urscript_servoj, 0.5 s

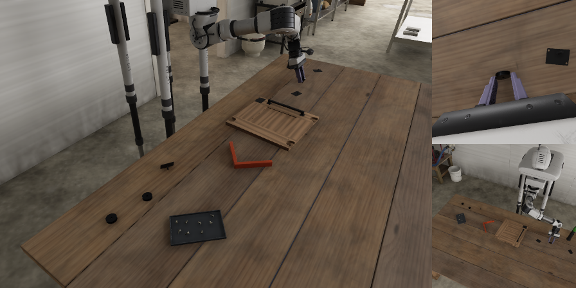R joints 1 109 -110 114 -103 74 116, 605 351 26, 39 0 -92, 0 -100 1, 30. Torso joints 555. Base. Camera 1027 -1084 672, -44 66 -60, 83 56 0
servoj([0.0106, 1.9011, -1.9221, 1.9930, -1.7927, 1.2834, 2.0280])
rq_move(186)
set_torso([0.555])
set_base([0.000, 0.000, 0.0000])

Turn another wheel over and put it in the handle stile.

servoj([-0.1158, 1.9050, -2.0444, 2.0931, -2.1094, 1.4535, 2.3149])
rq_move(198)
set_base([0.000, 0.000, -0.0001])
